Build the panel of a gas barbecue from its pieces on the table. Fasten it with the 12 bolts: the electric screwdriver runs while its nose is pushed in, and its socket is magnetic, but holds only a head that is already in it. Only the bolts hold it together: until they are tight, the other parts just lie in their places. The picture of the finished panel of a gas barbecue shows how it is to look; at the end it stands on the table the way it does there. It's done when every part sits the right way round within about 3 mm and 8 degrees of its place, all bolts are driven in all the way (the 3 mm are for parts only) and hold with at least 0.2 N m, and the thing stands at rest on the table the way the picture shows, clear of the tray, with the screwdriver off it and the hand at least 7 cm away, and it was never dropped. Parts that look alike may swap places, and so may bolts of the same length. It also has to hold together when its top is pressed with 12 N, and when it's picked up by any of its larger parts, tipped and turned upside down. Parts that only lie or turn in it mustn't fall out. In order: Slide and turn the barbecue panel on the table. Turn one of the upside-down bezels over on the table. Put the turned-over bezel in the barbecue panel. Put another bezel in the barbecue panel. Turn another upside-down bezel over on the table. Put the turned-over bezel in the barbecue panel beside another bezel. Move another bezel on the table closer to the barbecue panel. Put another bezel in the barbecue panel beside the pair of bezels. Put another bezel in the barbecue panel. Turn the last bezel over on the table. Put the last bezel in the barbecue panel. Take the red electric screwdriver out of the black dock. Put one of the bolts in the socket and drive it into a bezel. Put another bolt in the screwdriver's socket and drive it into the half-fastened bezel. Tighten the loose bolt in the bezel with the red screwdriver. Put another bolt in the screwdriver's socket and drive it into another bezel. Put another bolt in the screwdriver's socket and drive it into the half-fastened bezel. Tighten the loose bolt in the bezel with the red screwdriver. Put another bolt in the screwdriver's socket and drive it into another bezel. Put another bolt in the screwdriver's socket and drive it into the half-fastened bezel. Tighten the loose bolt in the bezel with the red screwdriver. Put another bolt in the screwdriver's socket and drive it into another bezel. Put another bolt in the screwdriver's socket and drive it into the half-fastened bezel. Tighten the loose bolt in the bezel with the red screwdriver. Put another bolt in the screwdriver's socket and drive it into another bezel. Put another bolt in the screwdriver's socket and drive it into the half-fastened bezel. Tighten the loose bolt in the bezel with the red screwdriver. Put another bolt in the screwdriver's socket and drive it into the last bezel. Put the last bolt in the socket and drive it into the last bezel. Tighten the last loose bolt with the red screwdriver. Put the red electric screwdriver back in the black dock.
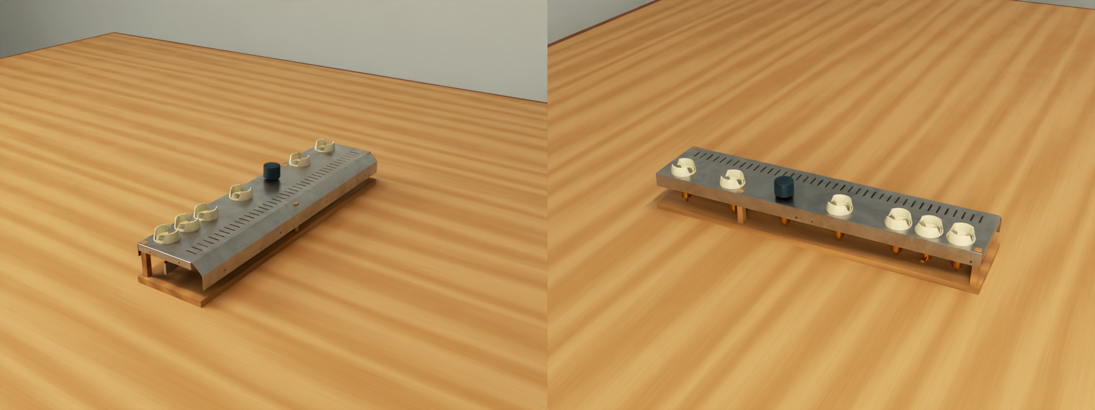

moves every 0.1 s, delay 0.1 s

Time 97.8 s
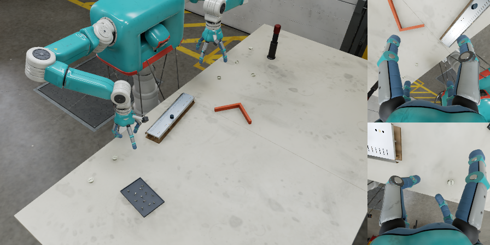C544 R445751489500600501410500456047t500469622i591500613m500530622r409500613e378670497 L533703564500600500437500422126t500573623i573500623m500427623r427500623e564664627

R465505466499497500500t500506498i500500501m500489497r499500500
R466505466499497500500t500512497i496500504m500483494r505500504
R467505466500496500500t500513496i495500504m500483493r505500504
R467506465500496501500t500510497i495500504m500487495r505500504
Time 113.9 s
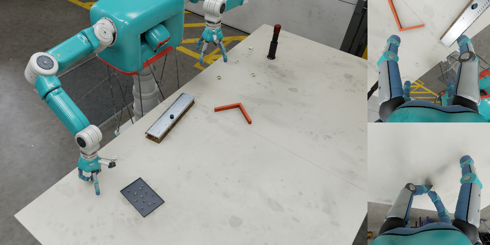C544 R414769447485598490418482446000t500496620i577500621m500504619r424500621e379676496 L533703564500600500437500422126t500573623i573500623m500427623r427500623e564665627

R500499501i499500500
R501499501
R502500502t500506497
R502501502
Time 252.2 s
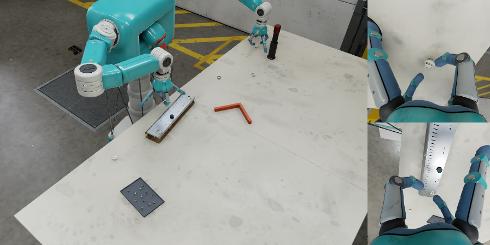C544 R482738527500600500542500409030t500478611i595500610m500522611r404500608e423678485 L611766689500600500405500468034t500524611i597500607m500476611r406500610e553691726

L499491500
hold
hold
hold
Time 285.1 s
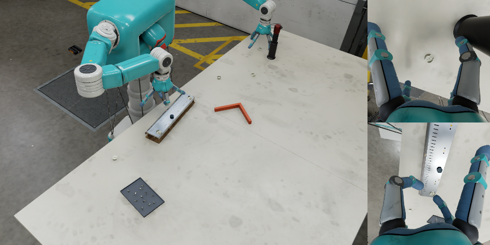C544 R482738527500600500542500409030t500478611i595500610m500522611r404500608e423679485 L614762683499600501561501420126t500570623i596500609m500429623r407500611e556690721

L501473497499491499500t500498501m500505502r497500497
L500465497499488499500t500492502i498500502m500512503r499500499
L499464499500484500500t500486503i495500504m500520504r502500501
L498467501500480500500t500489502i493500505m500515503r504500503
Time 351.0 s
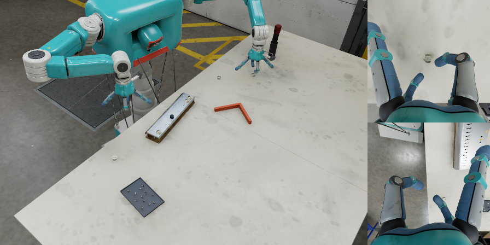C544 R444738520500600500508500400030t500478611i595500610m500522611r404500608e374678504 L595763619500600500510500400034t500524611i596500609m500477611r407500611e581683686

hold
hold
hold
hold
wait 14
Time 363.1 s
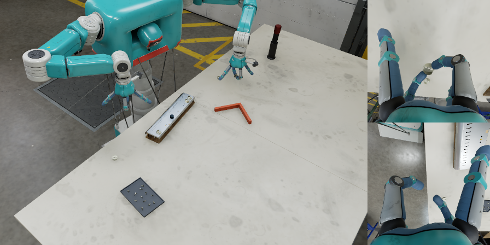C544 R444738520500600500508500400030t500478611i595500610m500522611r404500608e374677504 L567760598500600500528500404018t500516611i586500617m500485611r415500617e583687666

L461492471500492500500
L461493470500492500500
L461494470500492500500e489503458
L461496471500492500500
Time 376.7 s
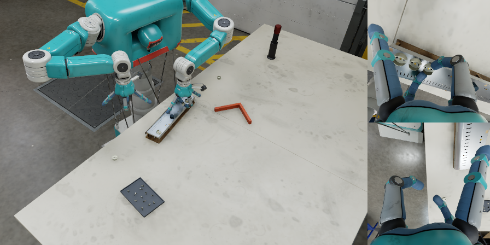C544 R444738520500600500508500400030t500478611i595500610m500522611r404500608e374678504 L504763549500600500563500422015t500515611i593500611m500486610r406500611e548698606

L499497502500497500500
L500498501500497500500
hold
L499499501
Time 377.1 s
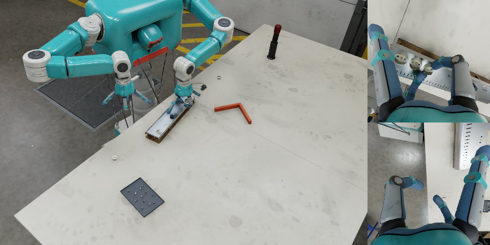C544 R444738520500600500508500400030t500478611i595500610m500522611r404500608e374678504 L504763549500600500566500425015t500515611i593500611m500486610r406500611e548698606

hold
hold
hold
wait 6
Lm500501500
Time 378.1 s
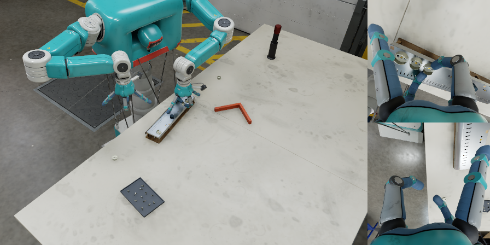C544 R444738520500600500508500400030t500478611i595500610m500522611r404500608e374678504 L504763550500600500566500425015t500515611i593500611m500486610r406500611e548699606

hold
hold
L499498500
hold
hold
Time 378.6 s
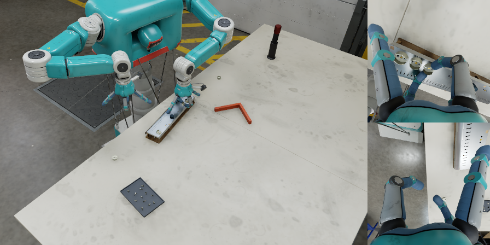C544 R444738520500600500508500400030t500478611i595500610m500522611r404500608e374678504 L504763550500600500566500425015t500515611i593500611m500487610r406500611e548699606

hold
hold
hold
hold
hold
hold
Lt500499500
hold
hold
Lm500501500
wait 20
Lm500501499
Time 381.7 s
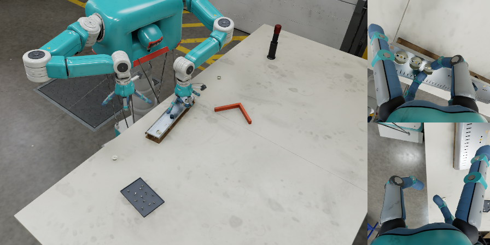C544 R444738520500600500508500400030t500478611i595500610m500522611r404500608e374678504 L504763549500600500566500425014t500514611i593500611m500487611r406500611e548698606

hold
hold
hold
hold
hold
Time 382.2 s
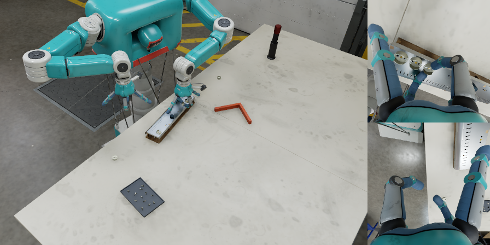C544 R444738520500600500508500400030t500478611i595500610m500522611r404500608e374678504 L504763549500600500566500425014t500514611i593500611m500487610r406500611e548698606

hold
hold
Lm500501500
hold
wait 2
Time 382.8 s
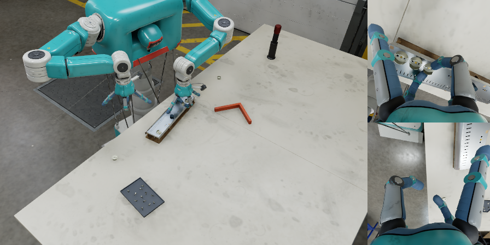C544 R444738520500600500508500400030t500478611i595500610m500522611r404500608e374678504 L504763549500600500566500425014t500514611i593500611m500487611r406500611e548698606

hold
hold
hold
hold
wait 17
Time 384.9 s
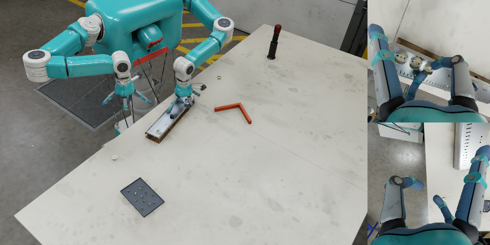C544 R444738520500600500508500400030t500478611i595500610m500522611r404500608e374678504 L504763549500600500566500425014t500514611i593500611m500487611r406500611e548698606

hold
hold
hold
hold
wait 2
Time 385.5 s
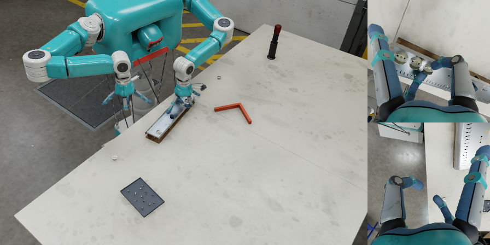C544 R444738520500600500508500400030t500478611i595500610m500522611r404500608e374678504 L504763549500600500566500425014t500514611i593500611m500487611r406500611e548698606

hold
hold
hold
hold
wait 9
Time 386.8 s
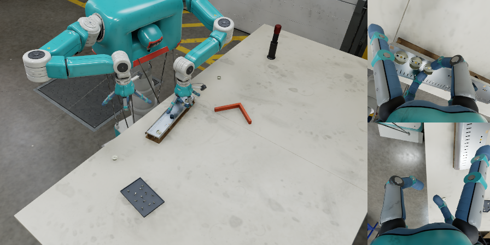C544 R444738520500600500508500400030t500478611i595500610m500522611r404500608e374678504 L504763549500600500566500425014t500514611i593500611m500487611r406500611e548698606

hold
hold
hold
hold
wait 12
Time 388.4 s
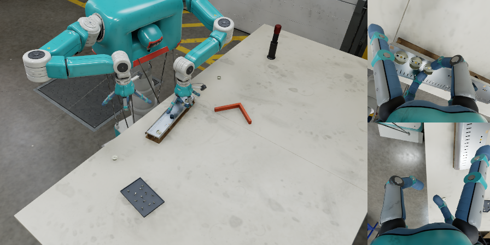C544 R444738520500600500508500400030t500478611i595500610m500522611r404500608e374678504 L504763549500600500566500425014t500514611i593500611m500487611r406500611e548698606

hold
hold
hold
hold
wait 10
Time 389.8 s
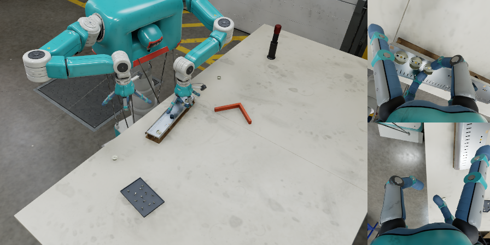C544 R444738520500600500508500400030t500478611i595500610m500522611r404500608e374678504 L504763549500600500566500425014t500514611i593500611m500487611r406500611e548698606

Lt500499500
hold
hold
hold
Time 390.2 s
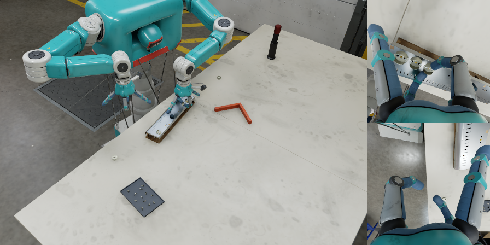C544 R444738520500600500508500400030t500478611i595500610m500522611r404500608e374678504 L504763549500600500566500425013t500514611i593500611m500487611r406500611e548698606

hold
hold
hold
hold
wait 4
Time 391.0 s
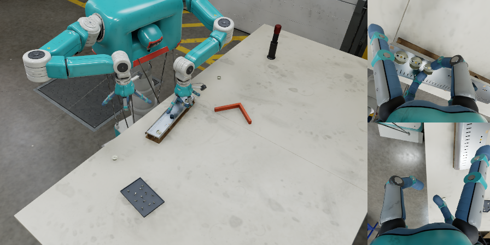C544 R444738520500600500508500400030t500478611i595500610m500522611r404500608e374678504 L504763549500600500566500425014t500514611i593500611m500487611r406500611e548698606

hold
hold
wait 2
R500498501
R501498501
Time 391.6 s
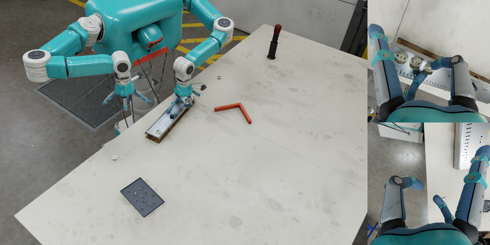C544 R444738520500600500508500400030t500478611i595500610m500522611r404500608e374678504 L504763549500600500566500425013t500514611i593500611m500487611r406500611e548698606

R502497502
R502497502
R502498502
R502498502 Lm500499500
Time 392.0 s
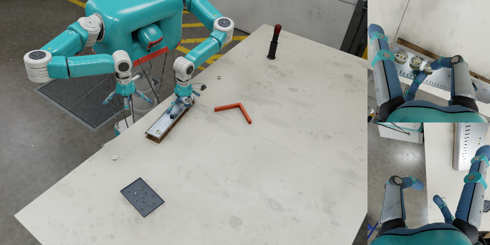C544 R445738520500600500508500400030t500478611i595500610m500522611r404500608e375678504 L504763549500600500566500425013t500514611i593500611m500487611r406500611e548698606

R501498502 Lt500502500m500498500
L500497500t500503500m500497500
L500494501t500502500m500498500
L501489502t500502500m500497500
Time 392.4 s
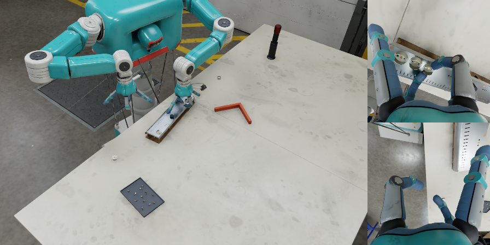C544 R446738521500600500508500400030t500478611i595500610m500522611r404500608e376678503 L504763549500600500566500425017t500516611i593500611m500486610r406500611e548698606

L504485507500501500500t500506500i501500499m500492500r499500499
L508484513500502500500i502500498m500491500r498500498
L515486521500503500500m500492501
L521490529500504500500i503500497m500494501r497500497
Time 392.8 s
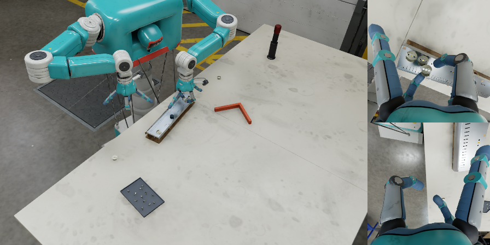C544 R446738521500600500508500400030t500478611i595500610m500522611r404500608e376678503 L507758553500600500564500423030t500521611i593500611m500478611r407500611e552696608

L525493536500505500500t500501500
L528495539500506500500
L529497540501506500500t500501500
L529498540501506500500
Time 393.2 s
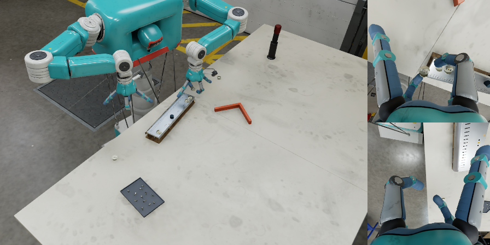C544 R446738521500600500508500400030t500478611i595500610m500522611r404500608e376678503 L518755569500600499558499418035t500522611i593500612m500474611r407500611e565693620

L528500540501506500500m500501500
L528503540500506500500
L528505540500506500500t500499500i503500498m500502499r498500498e519494544
L528505540501505500500i502500498r499500499
